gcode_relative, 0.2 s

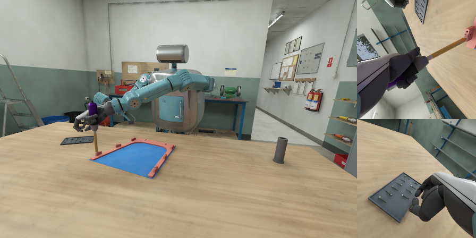R 601 -331 32, 19 22 -96, 78 -63 1, 0, tips 17 37 106, 19 57 108, 6 43 74. L 788 -67 162, 93 -1 -37, 2 100 4, 0, tips 66 -96 79, 21 -30 75, 5 -27 62. Base. Camera 1193 523 353, -89 -39 -24, -41 91 4

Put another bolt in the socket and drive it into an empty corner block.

T1 G91 G1 X0.0 Y0.0 Z0.0 A0.0 B0.0 C0.0 S0.2
T2 G91 G1 X0.2 Y9.9 Z-0.8 A-4.3 B0.4 C0.0 S0.5
